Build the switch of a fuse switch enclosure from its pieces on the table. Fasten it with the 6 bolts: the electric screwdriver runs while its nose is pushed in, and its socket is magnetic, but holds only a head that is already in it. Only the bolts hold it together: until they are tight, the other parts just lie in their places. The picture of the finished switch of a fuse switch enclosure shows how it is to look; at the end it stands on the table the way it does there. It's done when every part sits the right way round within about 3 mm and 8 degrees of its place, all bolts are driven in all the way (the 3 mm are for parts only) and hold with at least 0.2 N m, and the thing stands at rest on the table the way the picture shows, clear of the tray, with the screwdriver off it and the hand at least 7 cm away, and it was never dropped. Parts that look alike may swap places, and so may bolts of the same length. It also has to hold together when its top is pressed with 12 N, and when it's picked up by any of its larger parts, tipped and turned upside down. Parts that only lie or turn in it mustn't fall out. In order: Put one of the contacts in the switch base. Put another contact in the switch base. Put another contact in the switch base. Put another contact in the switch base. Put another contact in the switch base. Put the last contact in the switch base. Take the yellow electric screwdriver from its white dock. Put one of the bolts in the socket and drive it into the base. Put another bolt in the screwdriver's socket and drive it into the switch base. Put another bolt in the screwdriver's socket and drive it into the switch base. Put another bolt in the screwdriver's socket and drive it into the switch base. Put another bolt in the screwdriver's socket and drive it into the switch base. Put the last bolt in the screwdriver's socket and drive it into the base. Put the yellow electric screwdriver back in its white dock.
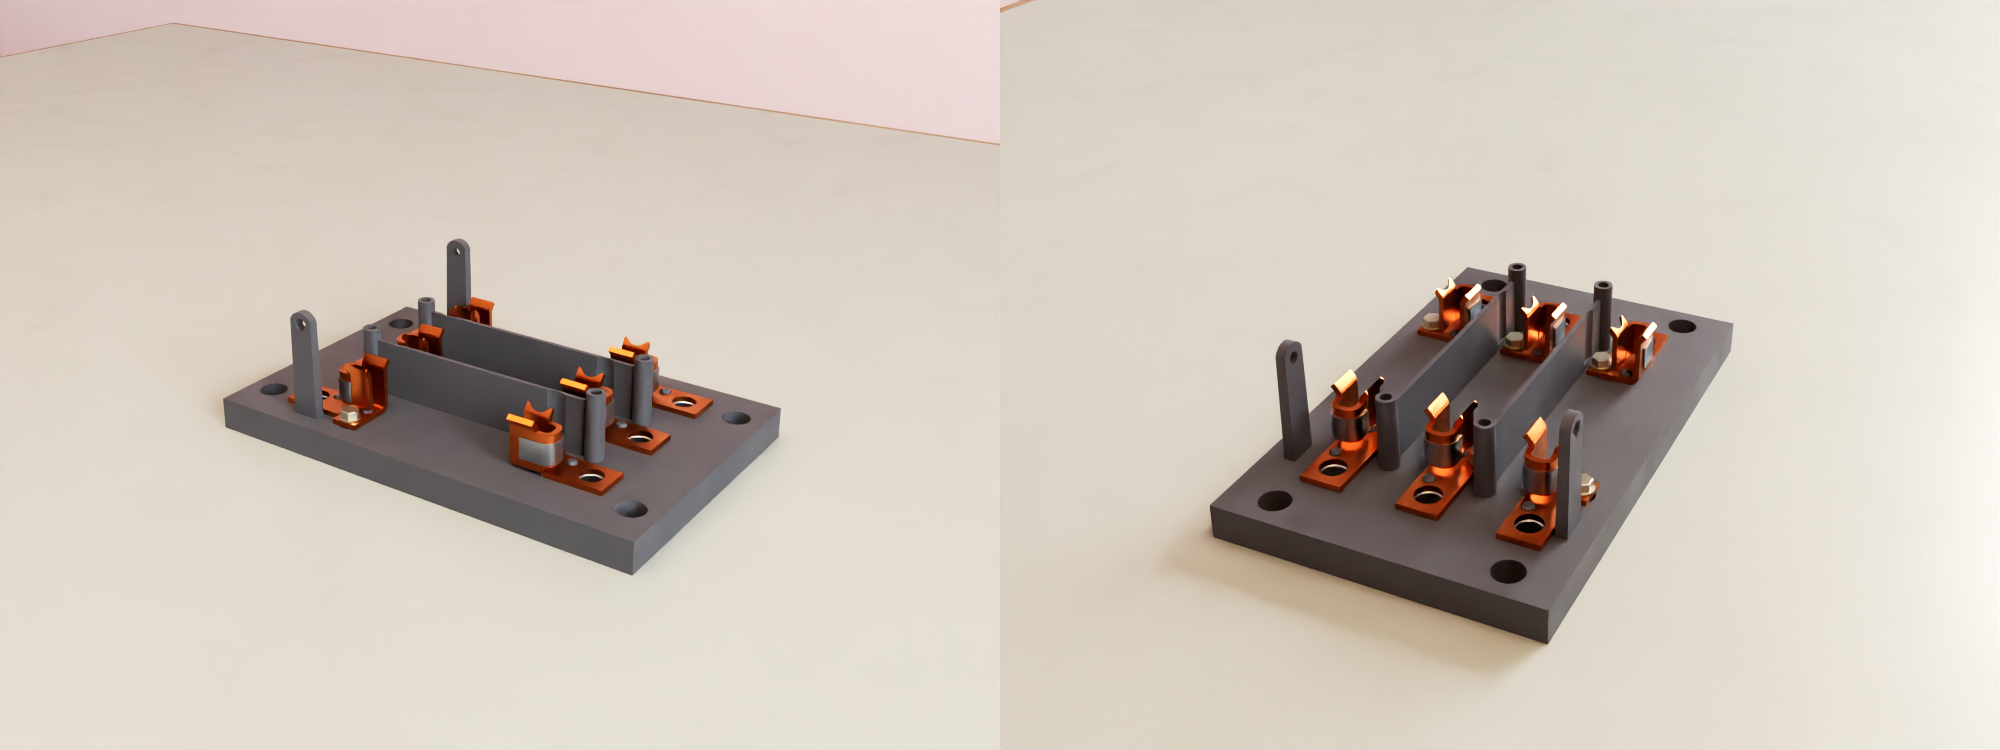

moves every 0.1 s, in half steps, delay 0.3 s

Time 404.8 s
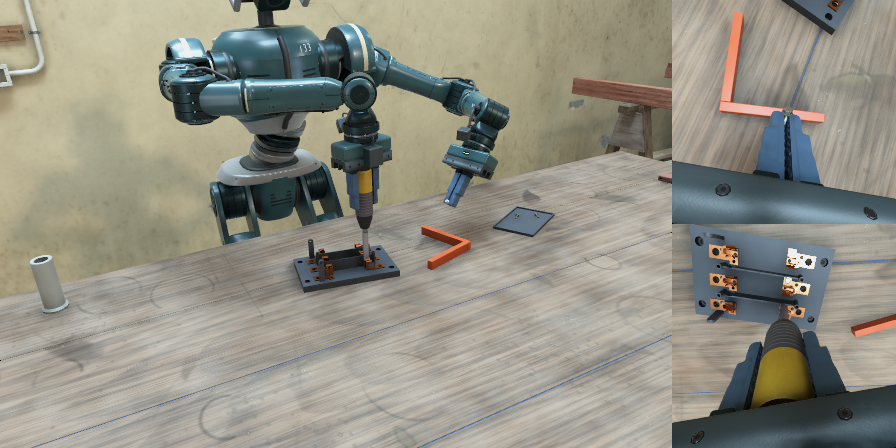C523 R507595490500600499582500558034e431540496 L553610525451581468443498582003e580570617

L395484459481500526500
L396488464481500526500
L403492468482500524500
L412500469485500522500
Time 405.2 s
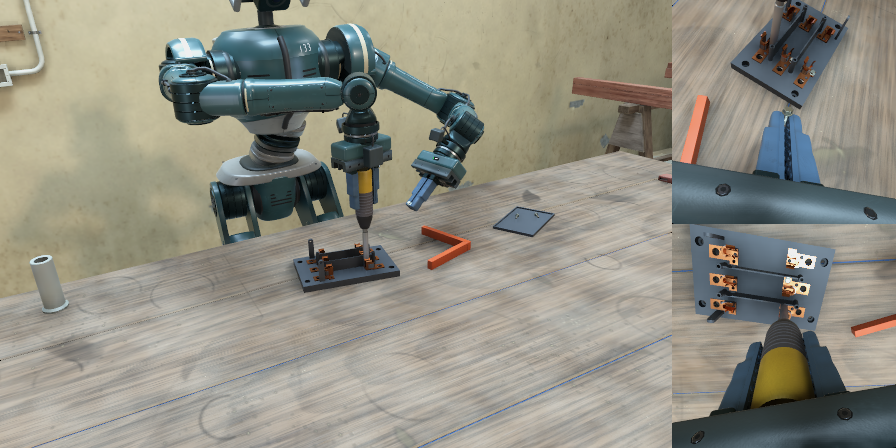C523 R507595490500600499582500558034e431540496 L530607516436564457443499582003e576578613

L427510470490500513500
L443524470494500506500
L455532470499500502500
L460538473
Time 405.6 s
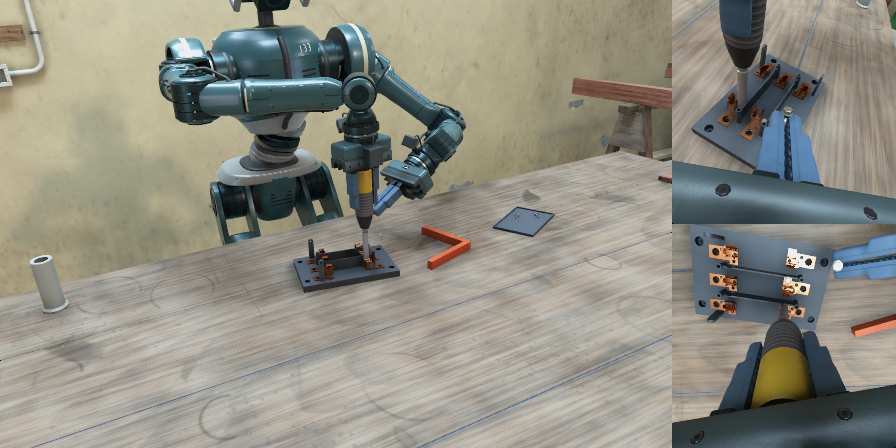C523 R507595490500600499582500558034e431540496 L510607509427547451444499583003e569587609

L464538475
L467534477
L478524483
L492510491
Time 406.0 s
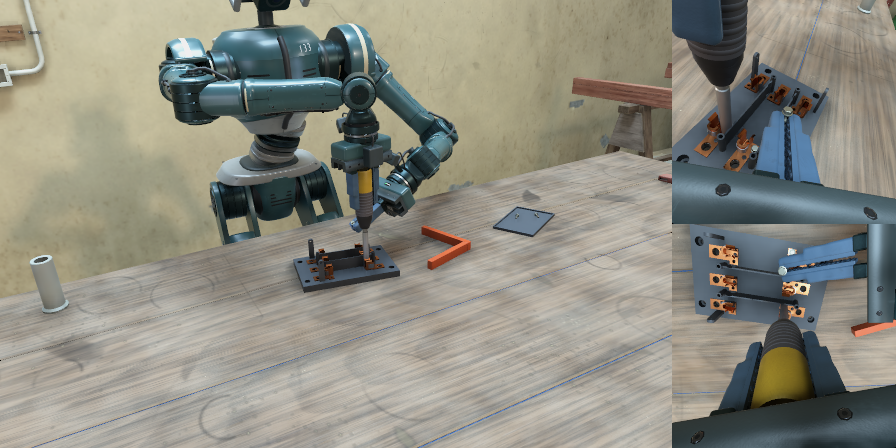C523 R507595490500600499582500558034e431540496 L500613503426546450444499583003e563593602

hold
hold
L500502500
hold
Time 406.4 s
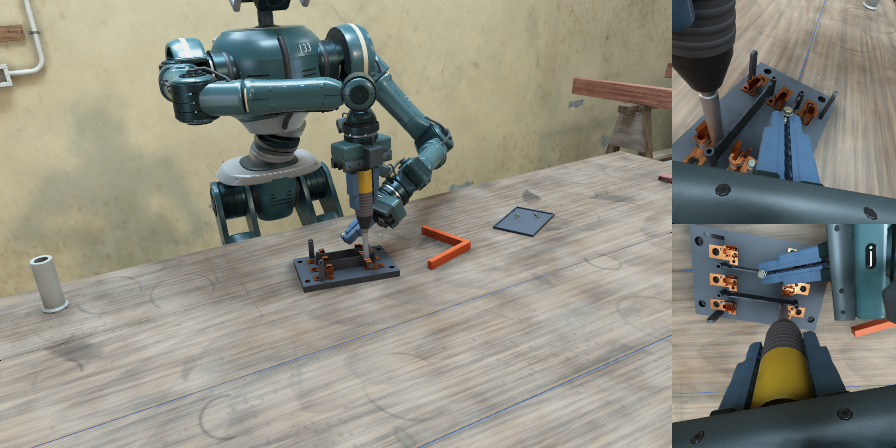C523 R507595490500600499582500558034e431540496 L496617501426546450444499583003e559596598

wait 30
L501508498
L501518498
L503522499
L502518501
R498502499 L502510501
R498494499
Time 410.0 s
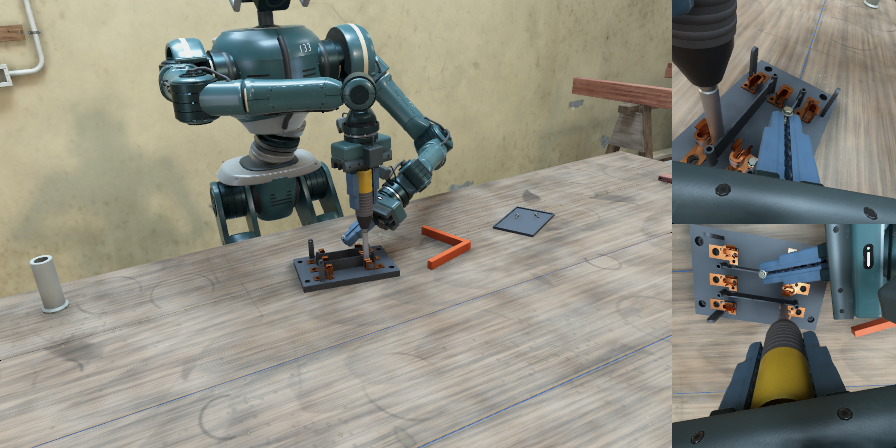C523 R507595490500600499582500558034e431540496 L496619500426546450444499583003e558596598

R497486501
R497476501
R496448500
R497428498 L502508501
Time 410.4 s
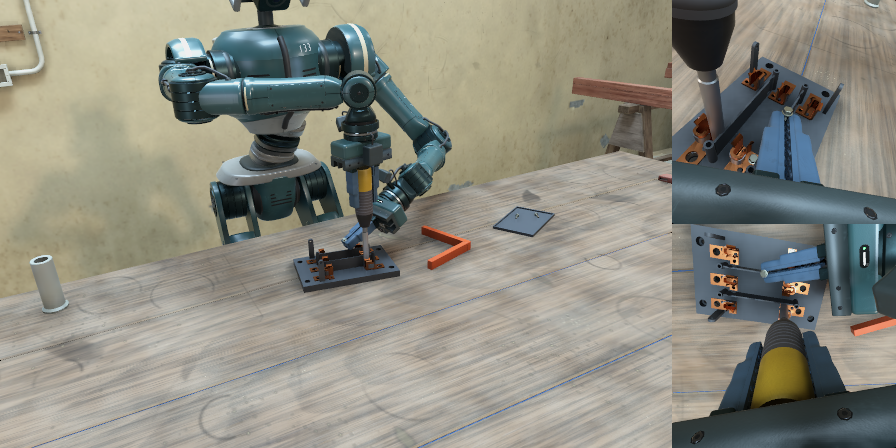C523 R507594490500600499582500558034e430539496 L496620500426545450444500583003e558597599

R497416501 L503492504
R501412503 L508474507
R519430520 L527462517
R538456538 L551468531
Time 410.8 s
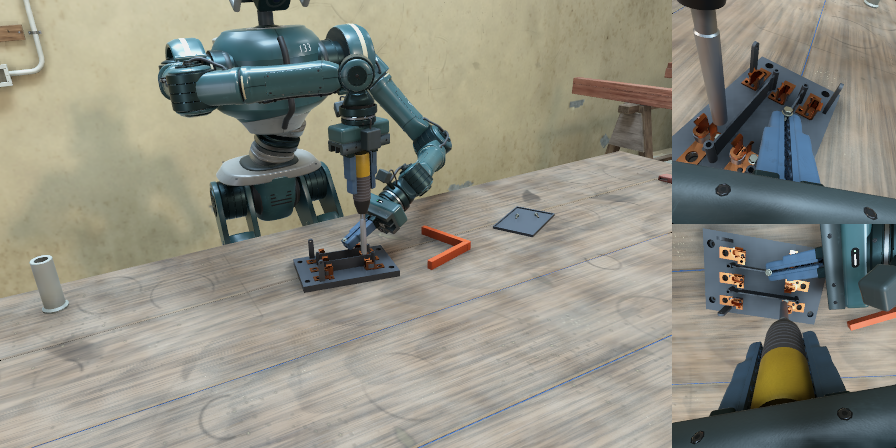C523 R506585490500600499582501558034e430535496 L496620500426545450444499583003e558597599

R549476551 L572482539493500508500
R551488556 L582496542487500518500
R550490558 L584504543484500523500
R548488557 L580508538484498523500
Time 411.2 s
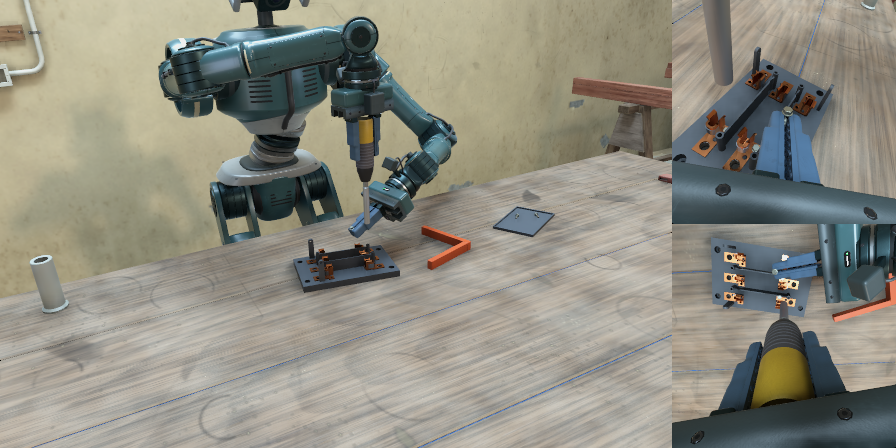C523 R509570494500600499582501558034e435527499 L502614504427546450444499583003e563593603

R546492556 L564508529487498518500
R543502554 L546506521490500513500
R530518536 L522502510
R514532515 L505502503498500503500
